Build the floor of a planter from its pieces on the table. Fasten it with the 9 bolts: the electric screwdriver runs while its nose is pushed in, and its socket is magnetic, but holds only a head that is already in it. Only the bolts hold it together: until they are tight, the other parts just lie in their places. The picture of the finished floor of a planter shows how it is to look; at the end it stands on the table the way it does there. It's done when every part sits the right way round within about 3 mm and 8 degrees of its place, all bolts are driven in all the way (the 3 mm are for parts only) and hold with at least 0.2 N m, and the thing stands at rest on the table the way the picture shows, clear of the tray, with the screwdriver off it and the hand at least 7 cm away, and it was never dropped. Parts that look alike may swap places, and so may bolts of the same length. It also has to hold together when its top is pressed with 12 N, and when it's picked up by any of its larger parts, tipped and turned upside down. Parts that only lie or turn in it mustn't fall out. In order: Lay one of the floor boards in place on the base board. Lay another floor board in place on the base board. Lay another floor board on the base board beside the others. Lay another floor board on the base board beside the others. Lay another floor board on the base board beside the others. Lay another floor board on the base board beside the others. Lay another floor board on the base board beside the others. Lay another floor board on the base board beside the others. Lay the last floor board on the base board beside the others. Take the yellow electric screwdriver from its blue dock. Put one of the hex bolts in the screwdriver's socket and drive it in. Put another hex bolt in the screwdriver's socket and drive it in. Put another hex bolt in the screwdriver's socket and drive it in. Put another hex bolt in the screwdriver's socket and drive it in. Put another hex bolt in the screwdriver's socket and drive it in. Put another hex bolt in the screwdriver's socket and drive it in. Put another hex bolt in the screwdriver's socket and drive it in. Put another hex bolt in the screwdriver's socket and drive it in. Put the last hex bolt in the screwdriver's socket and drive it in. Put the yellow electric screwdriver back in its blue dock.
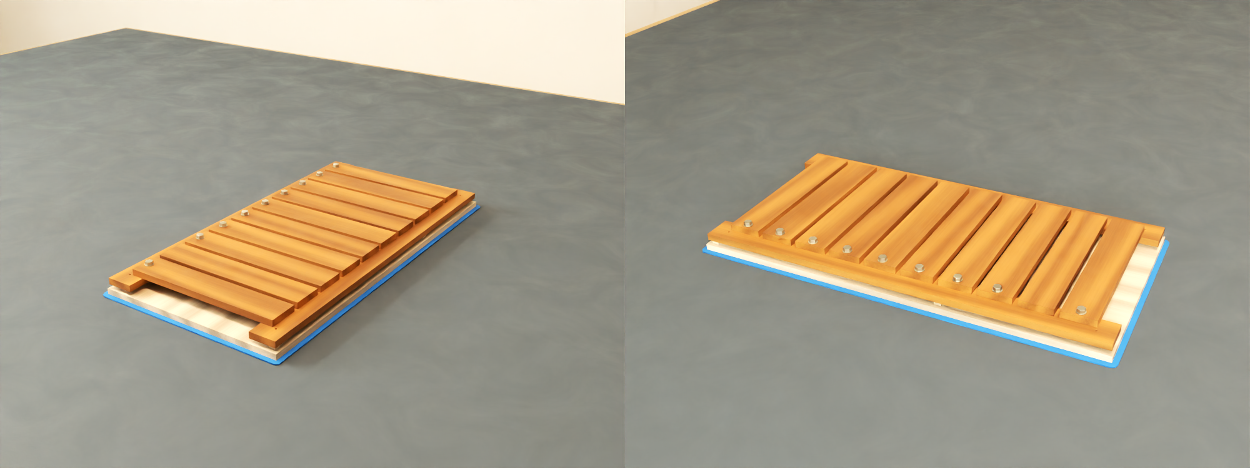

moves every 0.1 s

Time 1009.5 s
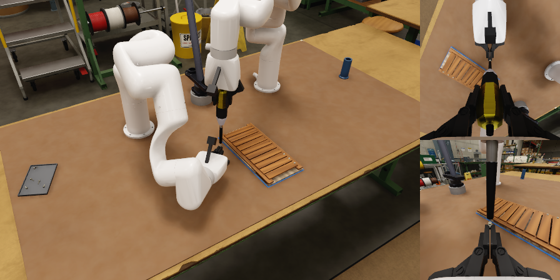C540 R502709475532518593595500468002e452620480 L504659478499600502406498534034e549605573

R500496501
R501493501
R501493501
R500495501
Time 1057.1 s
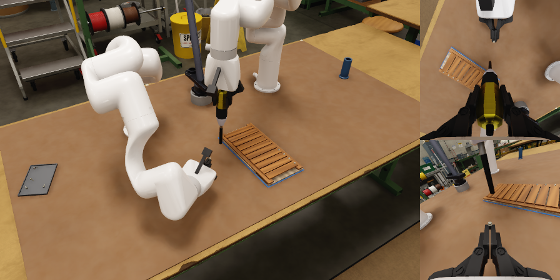C540 R494709461531526591591518464002e431624470 L504659478499600501406499534033e549605573

R524500530501496479500e505503499
R517499531500498490500
R513498528
R506499518
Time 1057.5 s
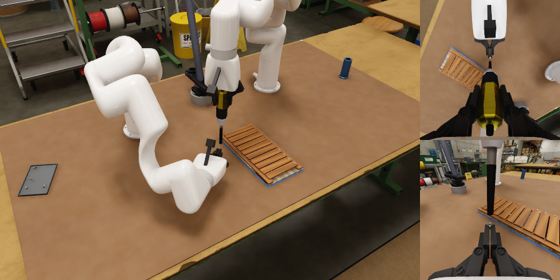C540 R501709472531518593595500468002e433623471 L504659478499600501406499534033e549605573

hold
hold
hold
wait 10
R500499500
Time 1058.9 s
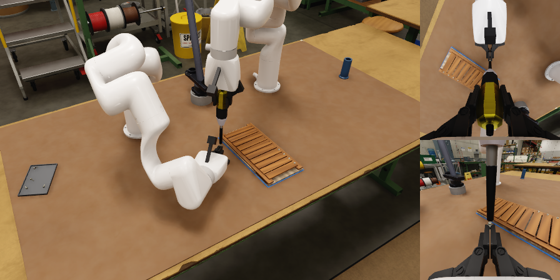C540 R502709475532518593595500468002e433622472 L504659478499600501406499534033e549605573

R501497500
R501495501
R501496501
R501497500
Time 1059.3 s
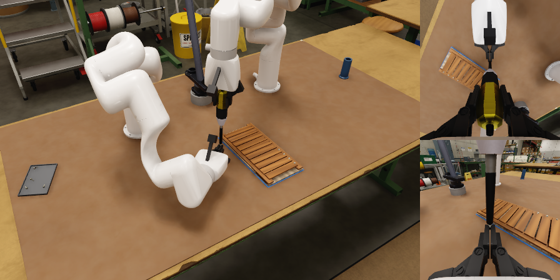C540 R502707475532519593595500468002e433621473 L504659478499600501406499534033e549605573

R500498500
hold
hold
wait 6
R500499500
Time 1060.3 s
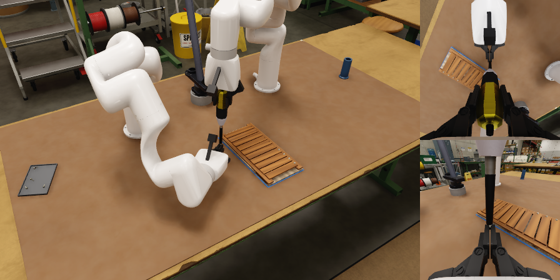C540 R502707475532519593595500468002e433620473 L504659478499600501406498534033e549605573

R499499501 L500499500500508500500
R499498501 L499499500500519500500
R500499500 L499500500500525500500
R501499499 L500500500500527500500
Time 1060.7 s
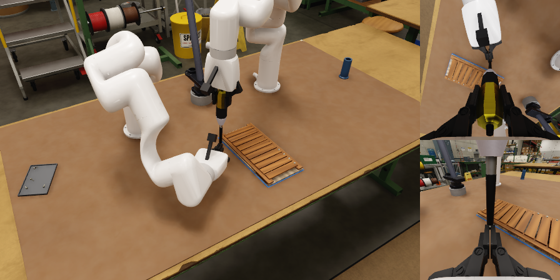C540 R502706476532519593595500468002e433620473 L503659478499600501416499554033e550606572

L500500500500528500500
R500499501501500500500 L500500501500527500500
L499500501500526500500
R500500500 L500500500500527500500
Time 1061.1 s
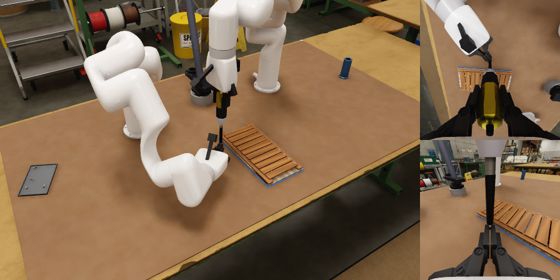C540 R502706476532518593595500468002e433620473 L503659478500600501444499583033e550606572

L500500499500527500500
L499499500500526500500
R500500500 L498498500500527500500
L499498501500527500500
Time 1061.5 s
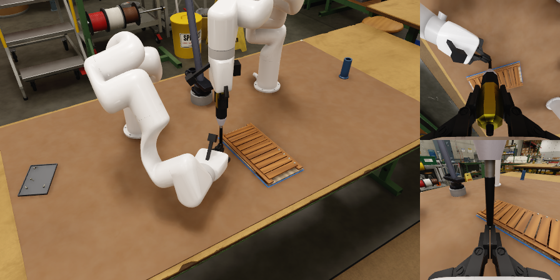C540 R502706476532518593595500468002e433620473 L503659478501600501481499598033e551606571

L500498500500513501500
L500498500500494501500
L499498500500488500500
L499498501500493500500
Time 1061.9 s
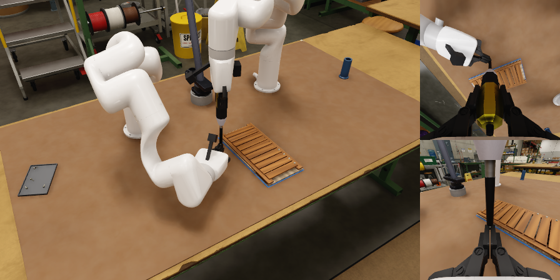C540 R502706476532518593595500468002e433620473 L503659478501600501484499599033e551606571

hold
L500498500
hold
L500498500
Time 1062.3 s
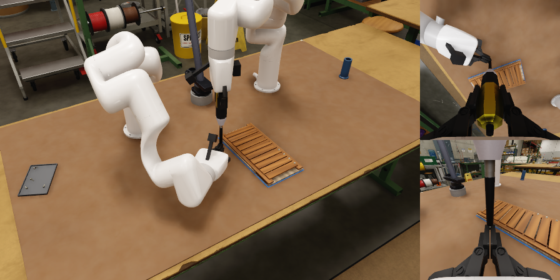C540 R502706476532518593595500468002e433620473 L503659478501600501482499598033e551606571

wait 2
R500500500
R500499500
hold
R500500500500500500514
R500501500500500500505
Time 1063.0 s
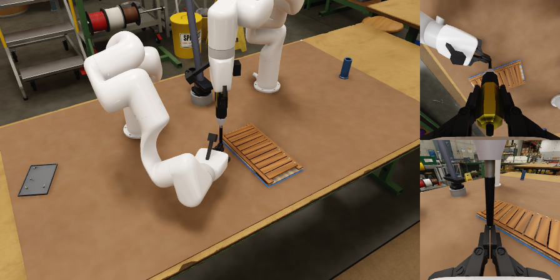C540 R502706476532518593595500468002e433620473 L503659478501600501482499598033e551606571

hold
hold
R499500499
R498500494
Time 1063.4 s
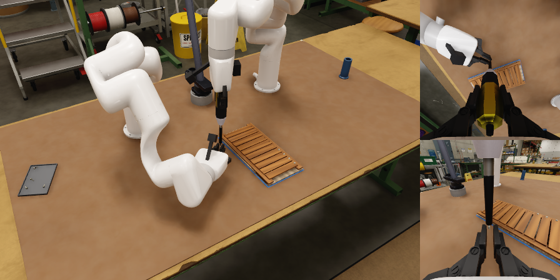C540 R502706476532518593595500468011e433620473 L503659478500600501482499598033e551606571

R496500487
R494500484
R494499484
R497499490
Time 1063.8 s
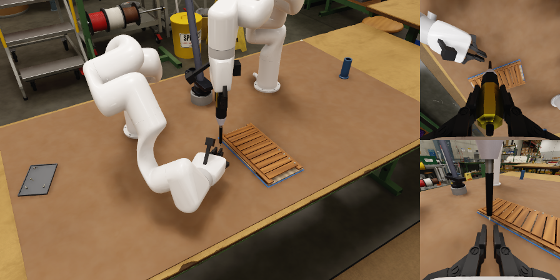C540 R500706470532518593595500468011e432623471 L503659478500600501482499598033e551606571

R499500496
hold
hold
hold
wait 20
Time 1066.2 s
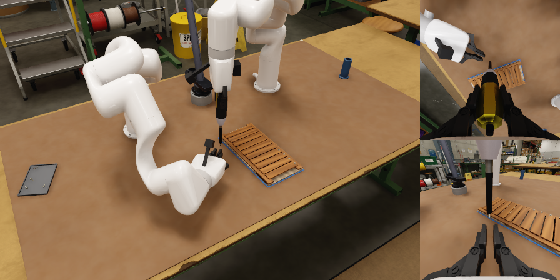C540 R500706469532518593595500468011e432624471 L503659478501600501482499598033e551606571

R499499498 L503499501
R495497489500500501500 L518501507500502500500
R489495477499501504497 L535503514500503500500
R475496471497504515500 L546504519499503500500
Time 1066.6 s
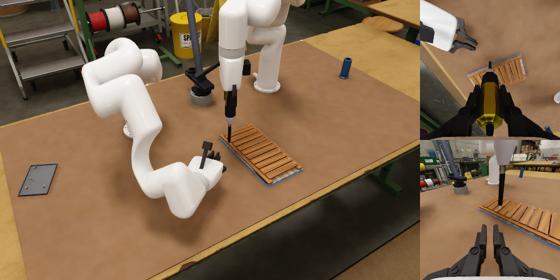C540 R497705462532521592594505466011e431624470 L513660482501600501485499599033e555601576

R462498471494506527500 L548504523500504500500
R454499472492510535500 L550504524500504500500
R450501474491513539500 L554505523500504500500
R449504476491516538500 L551508522501504500500
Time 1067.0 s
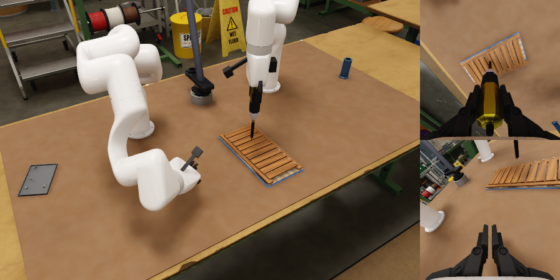C540 R477705451529547584574544450006e429615476 L534663492500600500491500600033e560593593

R447505475490519538500 L549508523501504499500
R447504474490523535500 L546510521500504499500
R448504477489526533500 L541514520500504500500
R448502479489530530500 L529522514
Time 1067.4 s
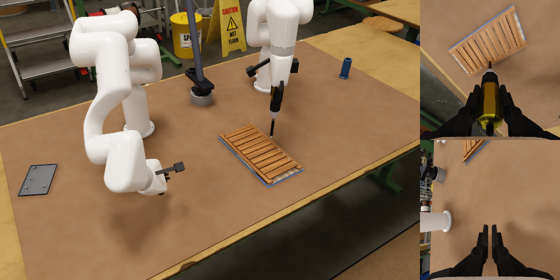C540 R458707441526569568531560427006e427605486 L550668500501600500497500600033e560590605

R448501480489534527500 L517526508
R445502482490537525500 L505524503501501499500
R448503485491537524500 L501516500
R447502489492540524500 L499507499
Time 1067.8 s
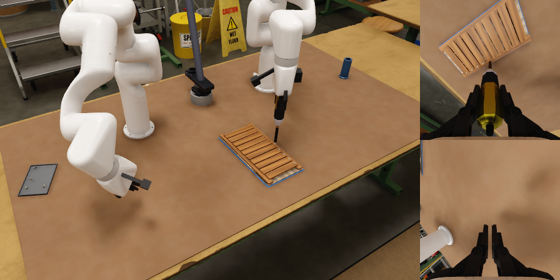C540 R435707433525587543467549419006e423597498 L555677502501600501497499600033e561590604

R449500492493542523500
R447500495495544522500
R448501497496545520500
R449501503497547519500
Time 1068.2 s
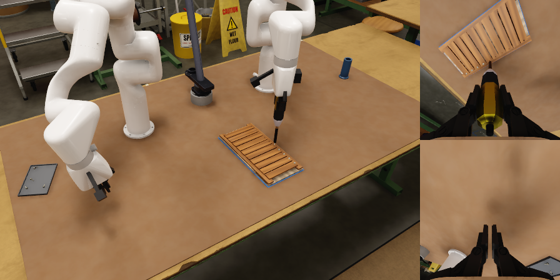C540 R411707431516597520410522463006e420593507 L554678502501600501498499600033e561590604

R449501508498548518500
R449502513499549515500
R451503514500549513500
R450503518500551511500 L500499500499500500500
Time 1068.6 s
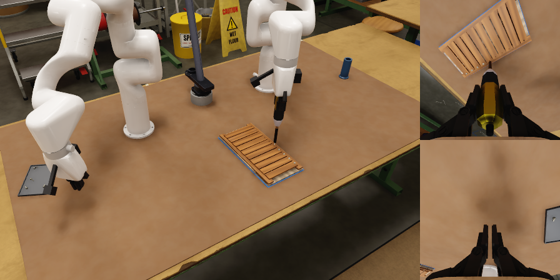C540 R389708436506599511406502533006e417591513 L554678502501600501498499600033e561590604

R453504520499551509500
R449503523499552508500
R451503524499551506500 L500498500
R451502524498551505500
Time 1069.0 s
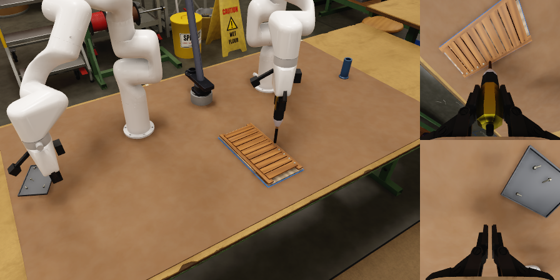C540 R368709445503600506454495589006e414590516 L554678502501600500498500600033e561590605

R450503525498553505500
R451502523497552504500
R453505523497550503500
R460510519498542503500
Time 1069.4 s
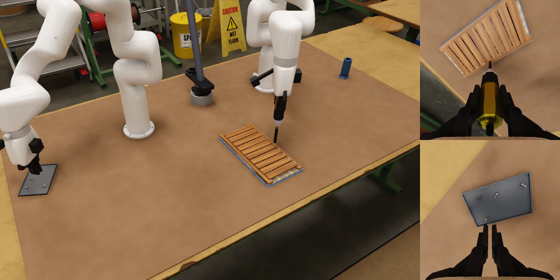C540 R348711455500600501527499596006e411591515 L554678502501600500498500600033e561589605

R471519515499532502500
R484525509499518501500
R494526504
R501518500
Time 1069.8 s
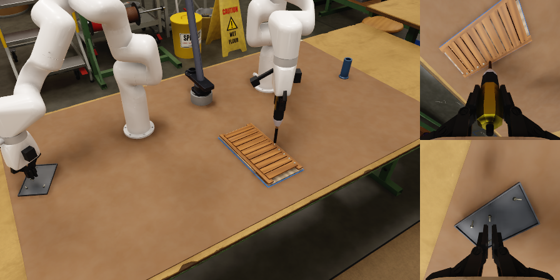C540 R342721458500600500548500588006e409594506 L554678502501600500498500600033e561589605

hold
hold
hold
hold
hold
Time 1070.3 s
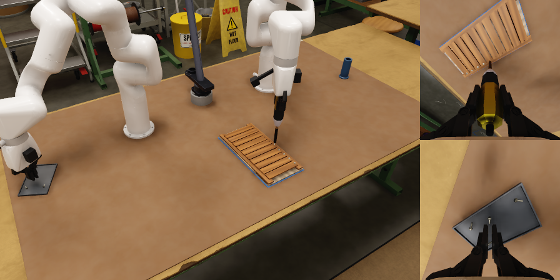C540 R342721458499600500548500588006e409595504 L554678502501600500498500600033e561590605

hold
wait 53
R500504500 L499499499
R500508500 L498499499
R501509500
